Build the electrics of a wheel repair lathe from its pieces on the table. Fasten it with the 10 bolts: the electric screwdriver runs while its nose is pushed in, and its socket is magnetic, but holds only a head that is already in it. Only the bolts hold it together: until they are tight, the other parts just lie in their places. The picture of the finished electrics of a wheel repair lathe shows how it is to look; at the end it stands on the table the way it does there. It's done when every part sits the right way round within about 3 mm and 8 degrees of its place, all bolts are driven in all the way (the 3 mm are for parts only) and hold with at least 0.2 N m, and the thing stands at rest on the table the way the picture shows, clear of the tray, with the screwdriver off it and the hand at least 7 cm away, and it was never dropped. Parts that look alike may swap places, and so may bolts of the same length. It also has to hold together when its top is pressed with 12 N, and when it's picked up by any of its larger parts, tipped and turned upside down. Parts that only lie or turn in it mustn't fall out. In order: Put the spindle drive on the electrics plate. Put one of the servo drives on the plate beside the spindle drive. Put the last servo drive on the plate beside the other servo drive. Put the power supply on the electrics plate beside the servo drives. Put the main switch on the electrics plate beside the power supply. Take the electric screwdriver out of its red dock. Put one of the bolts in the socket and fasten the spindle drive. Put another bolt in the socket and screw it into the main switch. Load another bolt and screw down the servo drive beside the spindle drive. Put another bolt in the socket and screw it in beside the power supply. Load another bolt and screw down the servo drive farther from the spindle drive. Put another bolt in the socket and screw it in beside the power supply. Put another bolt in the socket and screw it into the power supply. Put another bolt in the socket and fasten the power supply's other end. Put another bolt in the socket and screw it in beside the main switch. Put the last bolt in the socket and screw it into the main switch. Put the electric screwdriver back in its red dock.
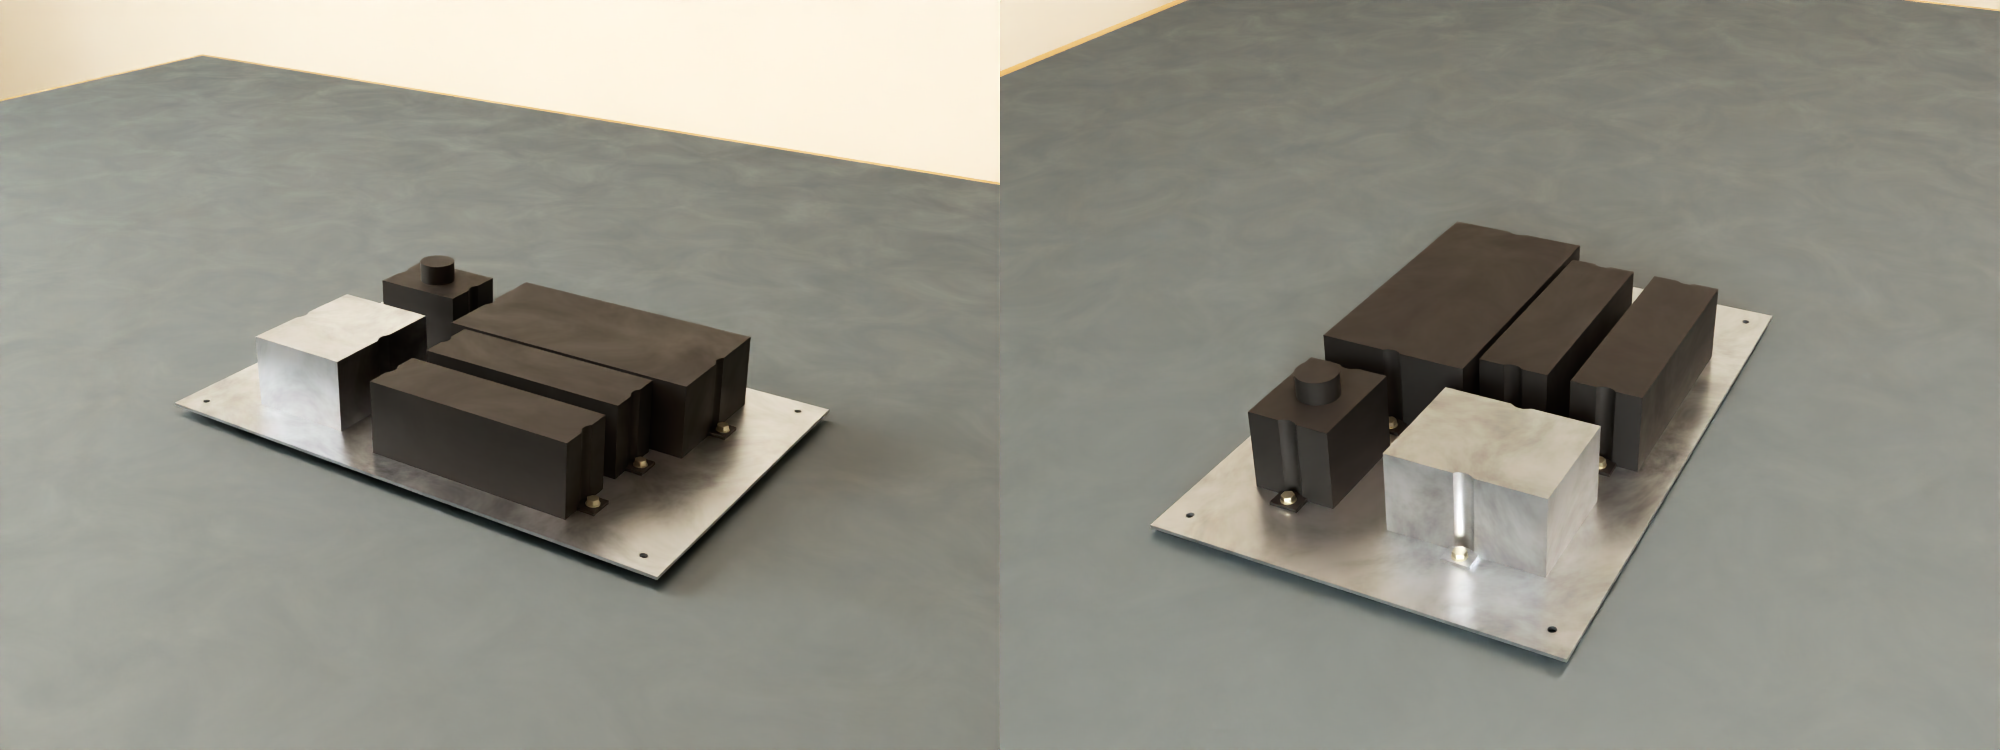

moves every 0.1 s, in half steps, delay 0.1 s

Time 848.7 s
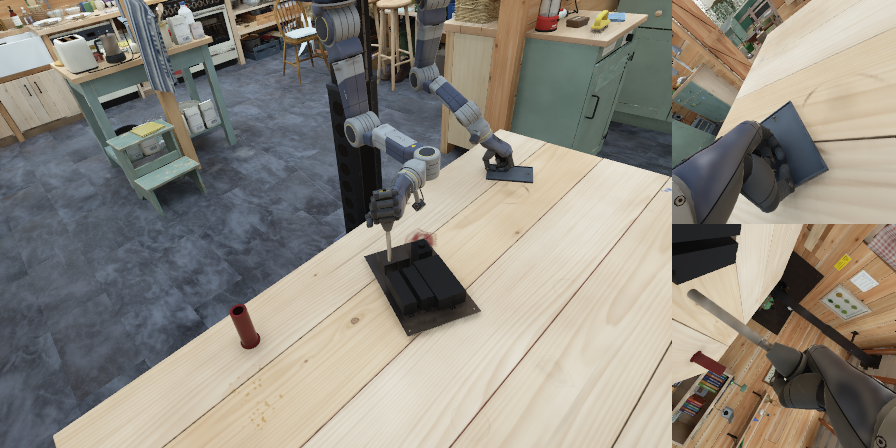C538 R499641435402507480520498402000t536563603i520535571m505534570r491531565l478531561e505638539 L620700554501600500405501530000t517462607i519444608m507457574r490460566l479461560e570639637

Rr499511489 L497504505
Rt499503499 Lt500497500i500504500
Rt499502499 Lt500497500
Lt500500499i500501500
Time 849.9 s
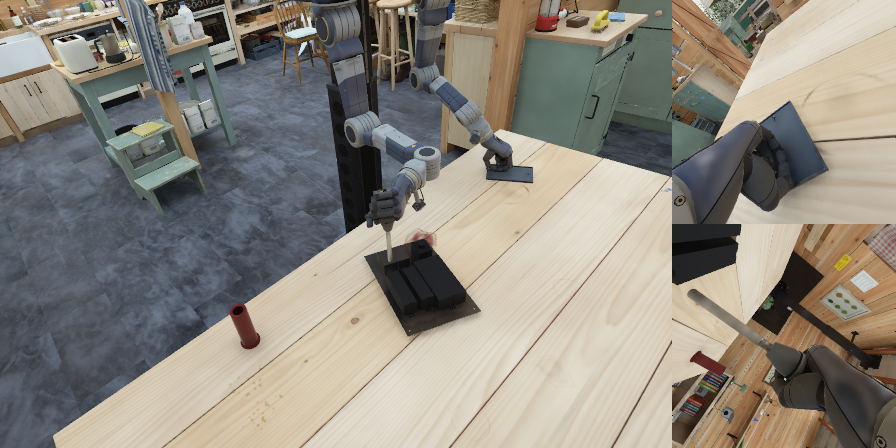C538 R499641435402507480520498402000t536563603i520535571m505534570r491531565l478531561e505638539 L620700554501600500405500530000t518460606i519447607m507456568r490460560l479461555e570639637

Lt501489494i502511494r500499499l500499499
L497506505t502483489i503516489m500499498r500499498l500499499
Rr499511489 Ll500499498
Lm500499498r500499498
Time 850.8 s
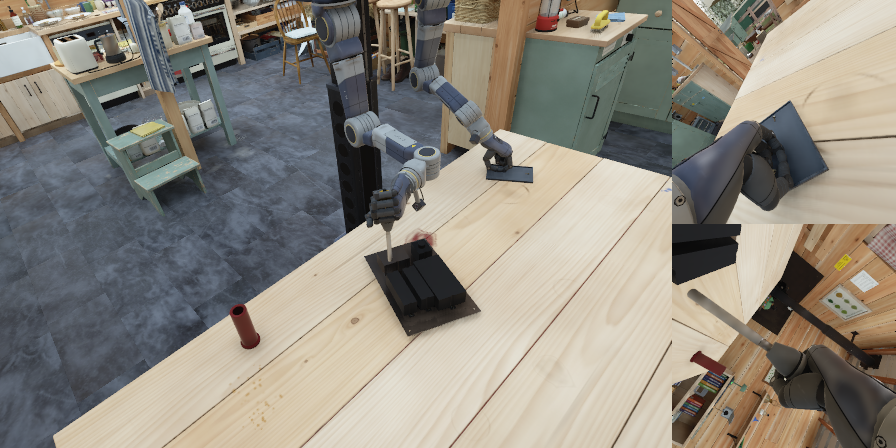C538 R499641435402507480520498402000t536563603i520535571m505534570r491531565l478531561e505638539 L620700554501600500405501530000t518460606i520447607m507455563r490458556l478458551e570639637

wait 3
Rr498511489
hold
L497504505
L497502505501502503500
L498496503
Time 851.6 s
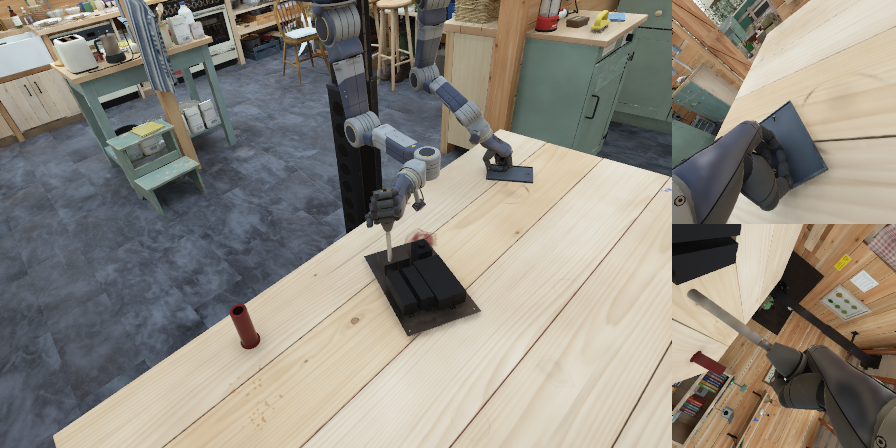C538 R499641435402507480520498402000t536563603i520535571m505534570r491531565l478531561e505638539 L620700554500600500405500530000t518460606i519447607m507455563r490457556l478458551e570639638

L499490504502500501500
Rr499511489 L501480503
L499470502
L499474502
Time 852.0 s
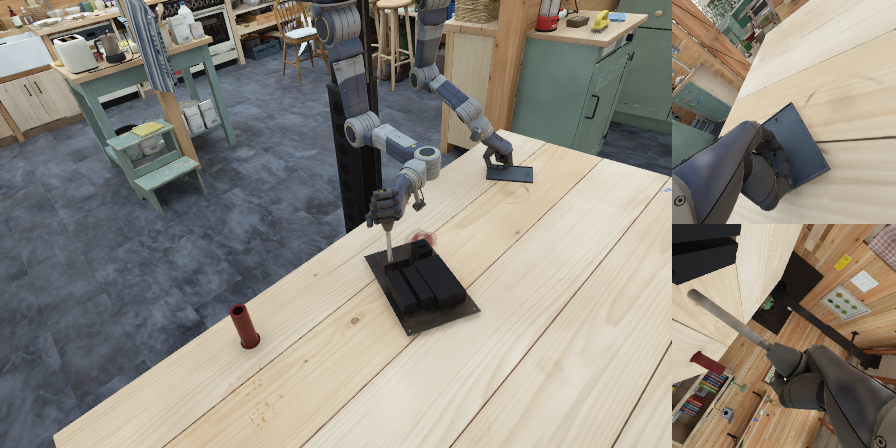C538 R499641435402507480520498402000t536563603i520535571m505534570r491531565l478531561e505638539 L620697554499600501405499530000t518460606i519447607m507455563r490457556l478458551e570639638

hold
Rl501509489
Lt503484490
Rr500511489
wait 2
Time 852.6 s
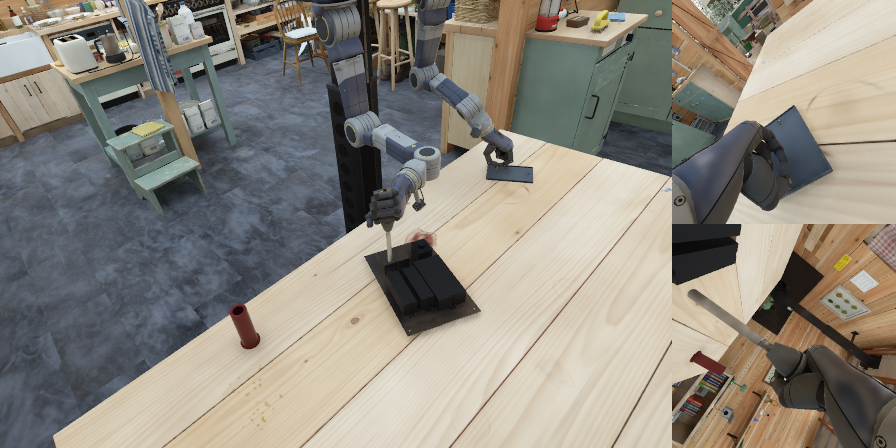C538 R499641435402507480520498402000t536563603i520535571m505534570r491531565l478531561e505638539 L619695554499600501405499530000t518460606i519448607m507455563r490457556l478458551e569639638

hold
Rr499511490
hold
hold
Rl502510490
hold
hold
Rm501508487
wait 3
Rm500508487
hold
hold
L501490503
Rm499508487 L499472502i504517487
L501456491499504497500
L507450467499514494500
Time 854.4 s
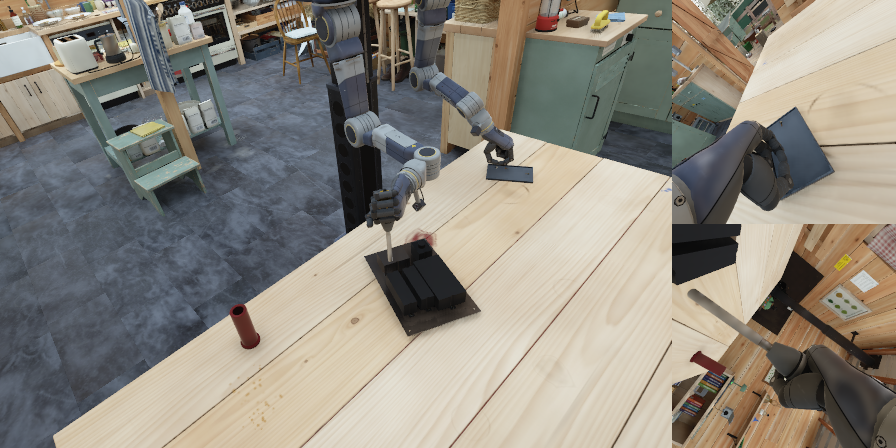C538 R499641435402507480520498402000t536563603i520535571m505534570r491531565l478531561e505638539 L620691554500600501405500531000t518460606i519448607m507455563r490457556l478458551e570639637

Rr498511489 L514452445498524492500
L518456433499530490500
R507492504499496497500 L518460428499532487500
R523476513502486494500 L519460427497534486500
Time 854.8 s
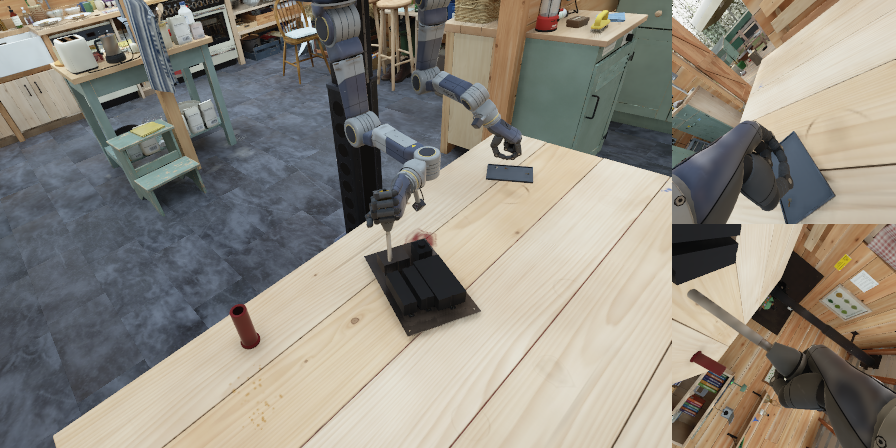C538 R499641435402507479521498402000t536563603i520535571m505534570r491531565l478531561e505638539 L623681541506600500412506548000t518460606i519448608m507455563r490457556l478458551e572640628

R540460519505478492500l501510490 L519460427497534486500
R556450524507470490500 L518460426497534486500
R565444525505466489500 L517460423497534486500t501484490
R565442525505466489500r499511490 L517462423497534486500
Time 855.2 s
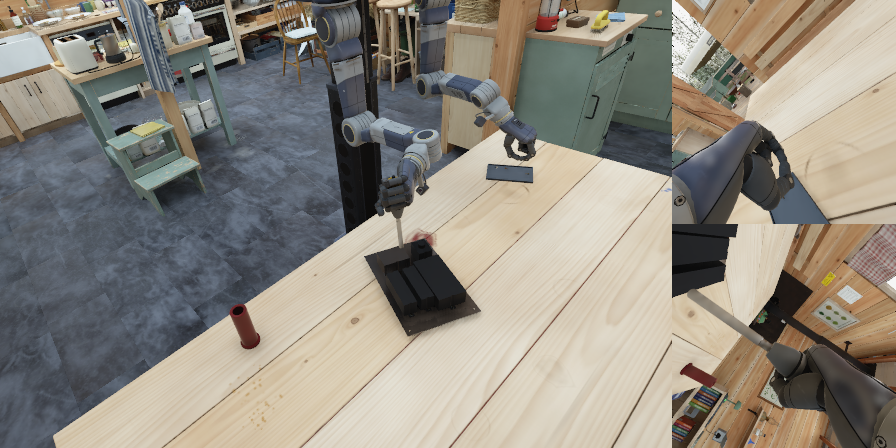C538 R509633438409514462539499408000t536563603i520535571m505534570r490531565l478531561e502639545 L628672524516599496429515568000t519460606i519448607m507455563r490457556l478458551e575640616

R565446525508466488500 L518462426497534486500
R567452525508464488500 L519462427497534486500e530488450
R567460525507464490500r500511489 L518462428496534488500
R563470524505466489500m500508487 L518460428496534488500
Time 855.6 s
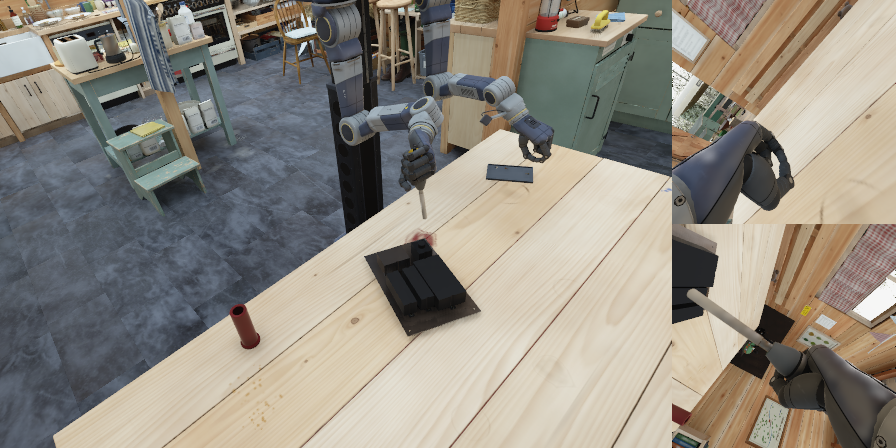C538 R525622442424523440562500421000t536563603i520535571m505534570r491531565l478531561e501640547 L632664507524596489451522584000t519460606i519448607m507455563r490457556l478458551e581637604

R558480524506466487500 L517460427497534486500
R557486523508464488500 L515464429497534486500
R557492523508464488500 L513470437497534486500
R558496524508464488500 L506474447497534486500
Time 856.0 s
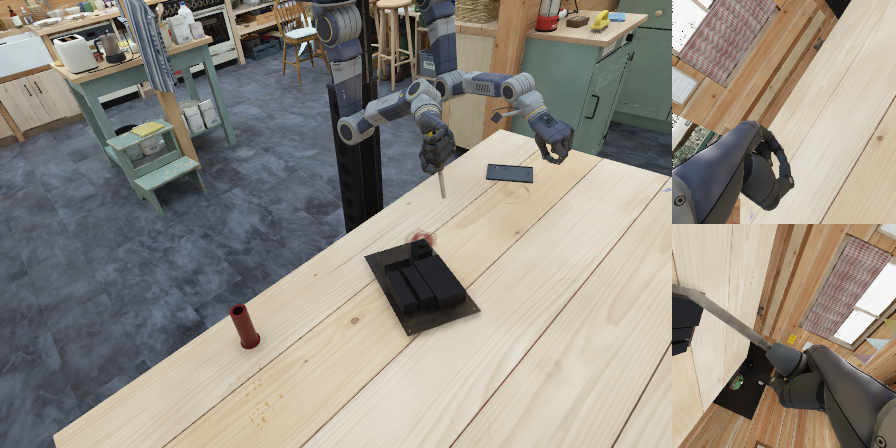C538 R539619446444531423580498441000t536563603i520535571m505534570r491531565l478531561e500640549 L636656490530594481476527593000t519460606i519448607m507455563r490457556l478458551e588632594

R560496522508464488500i502508484 L502480456498534489500
R561496523508466488500 L497486467498534489500t500484490
R562498522508466488500 L492492480497534486500
R562496522508464488500r499511489 L487498491495532482500
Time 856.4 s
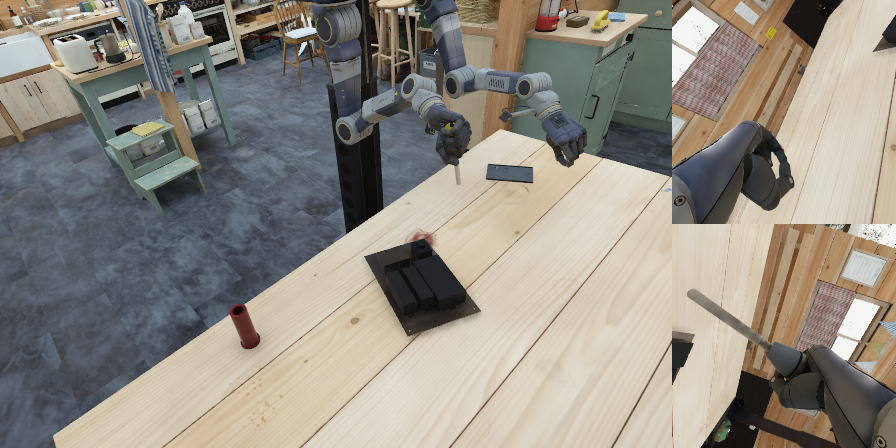C538 R553619450469539413593493464000t536563603i520535571m505534570r491531565l478531561e499640549 L637652481533590472503529596000t519460606i519448608m507455563r490457556l478458551e594629590

R560496522508464488500 L486504500494530480500
R560494522508464488500 L481506507494530480500
R561496521508464488500 L480508513494530480500
R561496521508464488500 L479510517493530478500i504517486
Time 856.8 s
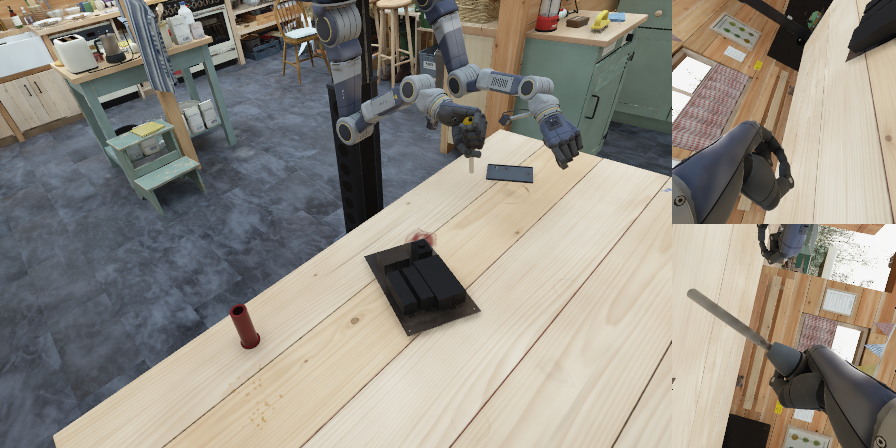C538 R568619454497545411599486489000t536563603i520535571m505534570r491531565l478531561e500640547 L633653480538584460530530591000t519460606i519448608m507455563r490457556l478458551e595631594

R558498521508464488500 L477514521493528478500
R560496522508464488500 L474520526494528480500
R560500522508464488500 L470522531495530478500
R559504519508464488500 L470522535495530478500
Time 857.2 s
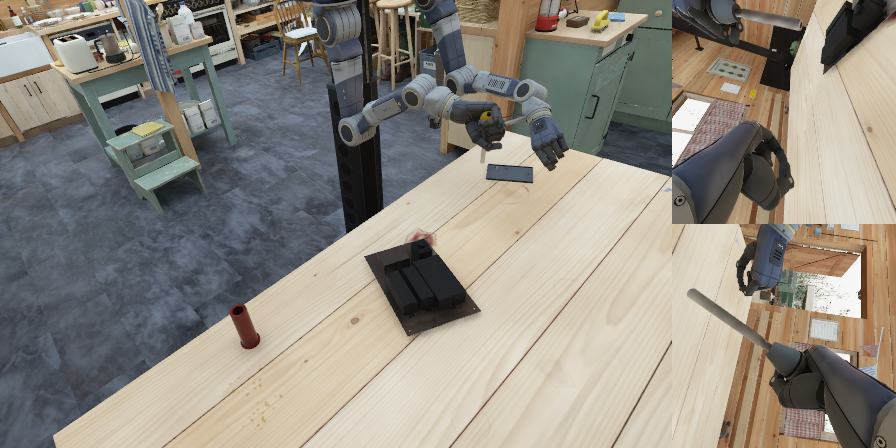C538 R583619459524548416596478515000t536563603i520535571m505534570r491531565l478531561e502639543 L628657484541575448553527580000t519460606i519448608m507455563r490457556l478458551e594634602

R559508519509464489500e520492473 L468522539494530480500
R562516522508462491500i501508485r498510489 L467524540493530478500
R563522520507462490500 L467526540494528477500
R562528519508464488500 L464528541495528478500
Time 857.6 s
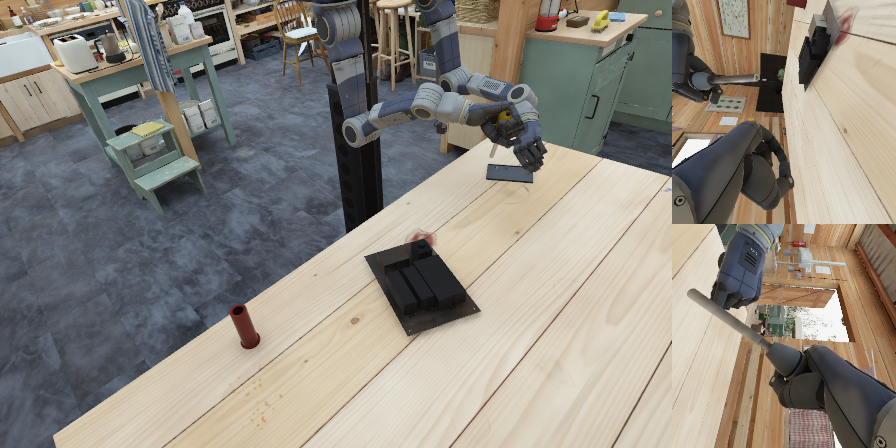C538 R595622462547550427588471537000t536563603i520535571m505534569r491531565l478531561e505638539 L622661491540567437571521567000t519460606i519448608m507455563r490457556l478458551e591637608

R560532518509464489500m501509488 L464528541495530478500
R557536516509464489500 L465528542494530480500
R551536517508466488500m500510489 L465528542494530480500
R543536521507470490500 L465528542494530477500t500484490
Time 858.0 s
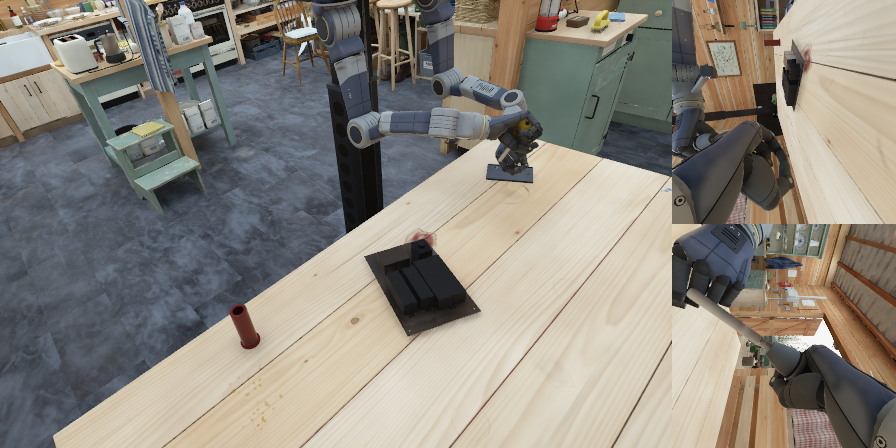C538 R611630467570548448571461559000t536563603i520535571m506534569r490531565l478531561e510635530 L613668500534557425588509546000t519460606i519448608m507455563r490457556l478458551e584639617

R533536526504476493500r499511489 L465526539495528478500
R520538532 L469522532497524483500
R509538534 L476518525497518486500
R501534532502498501500r500511489 L484512521498514489500
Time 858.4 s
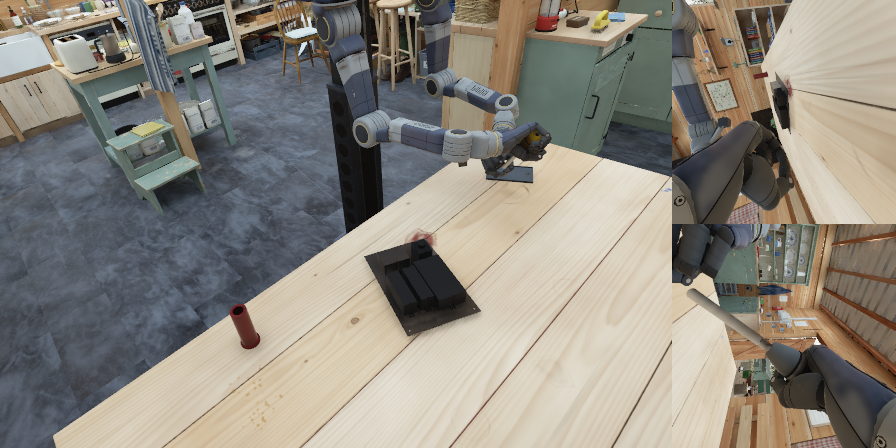C538 R618639473579546459560456567000t536563603i520535571m506534569r491531565l478531561e511634530 L606673507526549417596497528000t519460606i519448608m507455563r490457556l478458551e580640621

R498526525m500510490 L487508516498510492500
R498520518501500503500 L493506510498506496500
R498514513 L496504507499504497500
R498508511
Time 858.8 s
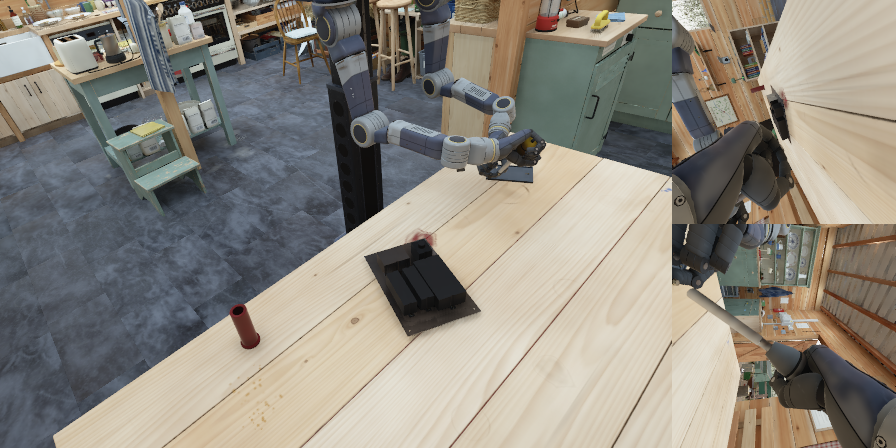C538 R618645477579546459560457567000t536563603i520535571m506534570r491531565l478531561e510636533 L604675510523546414597492522000t519460606i519448608m507455563r490457556l478458551e579640622

R498504506502500501500 L498500503t499484490
Ri501508484
R498498503
Li504517485
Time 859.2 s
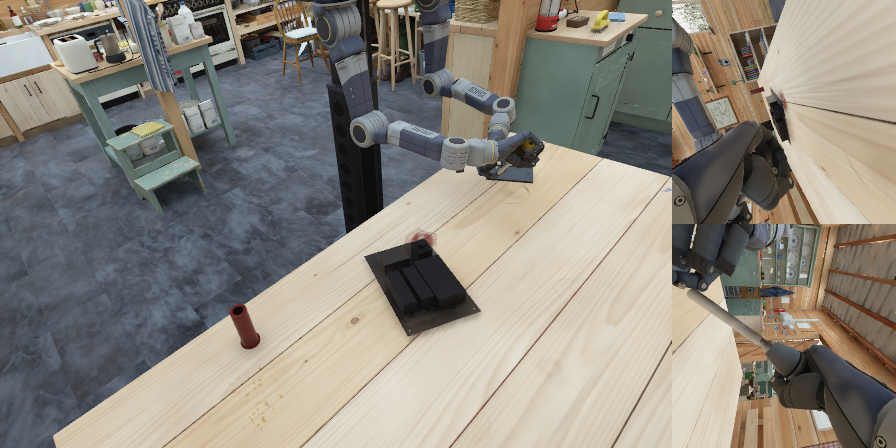C538 R618646478579546459560456567000t536563603i520535571m506534570r491531565l478531561e510636534 L604675510523546414597491521000t518460606i519448608m507455563r490457556l478458551e579640622

Rr499510489
hold
Lt501485491
hold
Rm500510490
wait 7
Rm499510491
hold
hold
hold
Rr499510488
Rm500510490
hold
Rl502509489
hold
hold
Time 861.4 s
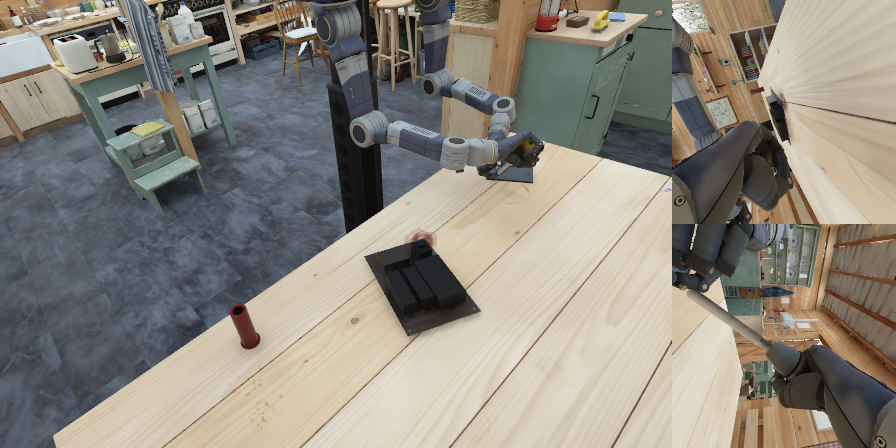C538 R618646478579546459560456567000t536563603i520535571m505534570r491531565l478531561e510636534 L604675510523546414597491522000t518460606i519448608m507455563r490457556l478458551e579640622

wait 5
Li504518484
hold
hold
hold
Ri502508484
hold
Rm500510491
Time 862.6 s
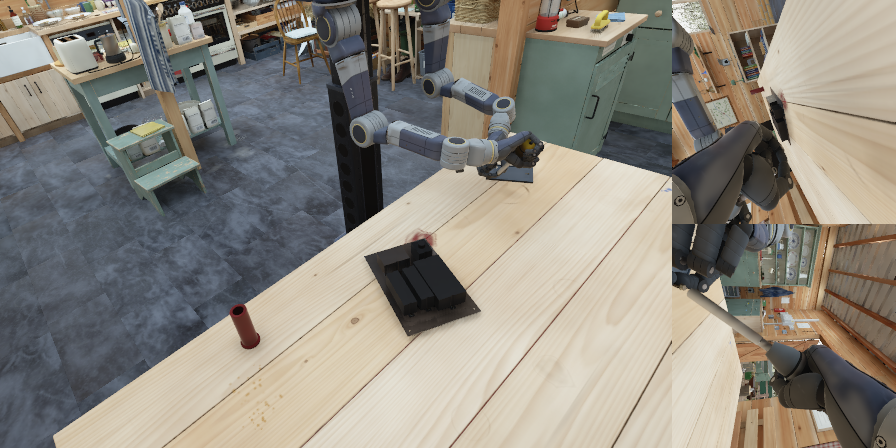C538 R618646478579546459560456567000t536563603i520535571m505534570r491531565l478531561e510636534 L604675510523546414597491522000t518460606i519448608m507455563r490457556l478458551e579640622

hold
hold
hold
Ri501508484
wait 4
R497504505
R494510506l501510490
R494510506
R497506505 Lt501485492
R498504506
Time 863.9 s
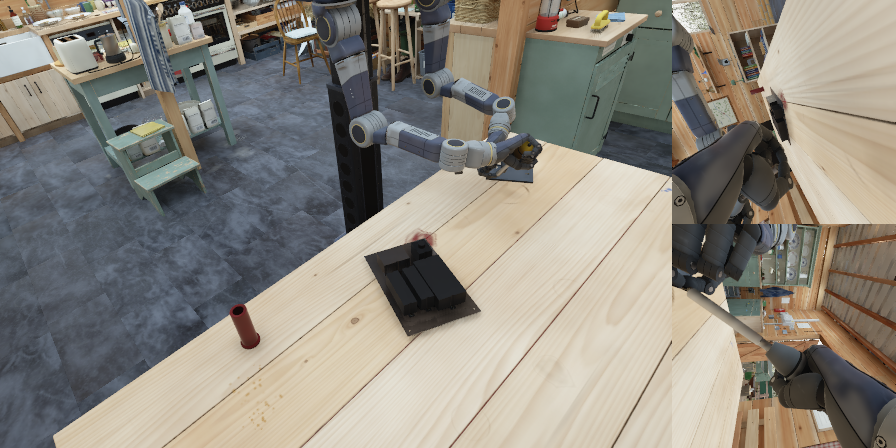C538 R618648479579546459560456567000t536563603i520535571m505534570r491531565l478531561e509636535 L604675510523546414597491522000t518460606i519448608m507455563r490457556l478458551e579640622

R501502506
R503500507
R503500507
R500502507
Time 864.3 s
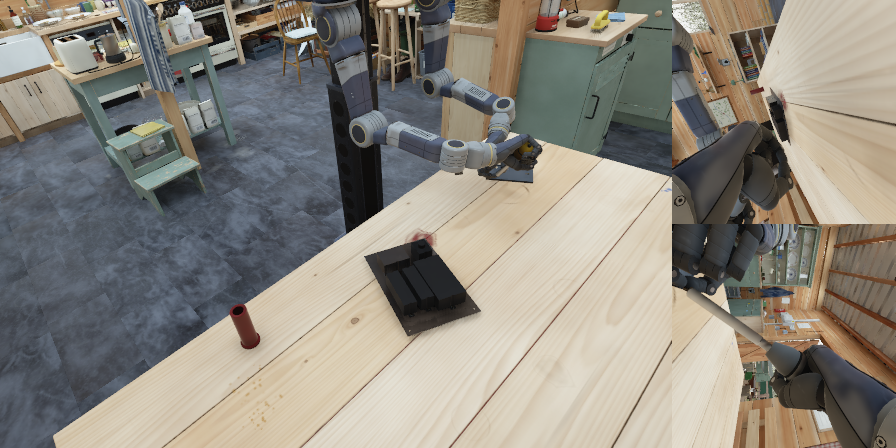C538 R618649479579547460560456567000t536563603i520535571m505534570r491531565l478531561e510636535 L604675510523547415597491521000t518460606i519448608m507455563r490457556l478458551e579640622

R500502507
hold
R499500504
R498498503
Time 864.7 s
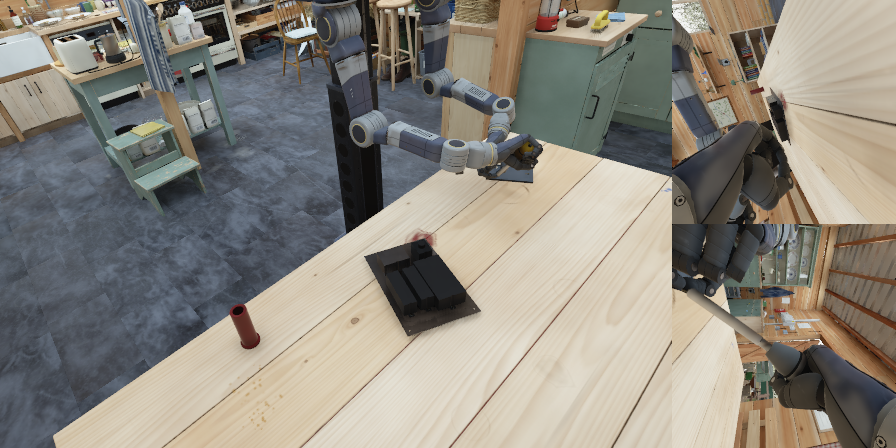C538 R619649480579547460560456567000t536563603i520535571m505534570r491531565l478531561e510636535 L604675510523546414597491521000t518460606i519448608m507455563r490457556l478458551e579640622

R495496504
R494496506
R494496506
R496496507
